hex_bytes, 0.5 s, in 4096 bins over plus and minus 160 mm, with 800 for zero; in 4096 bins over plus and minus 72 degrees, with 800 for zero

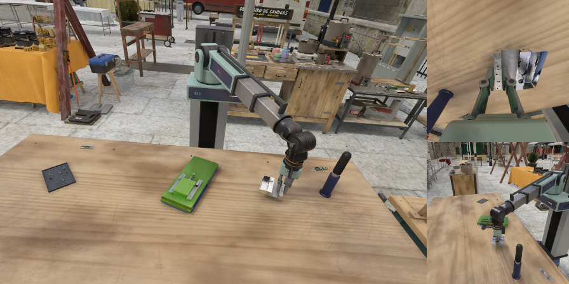R 326 623 603, -2 100 1, -93 -3 37, 13. Base. Camera 686, 4 57 82, 100 -8 0

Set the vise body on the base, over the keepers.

988D5C6CA80D810504FFF800800800
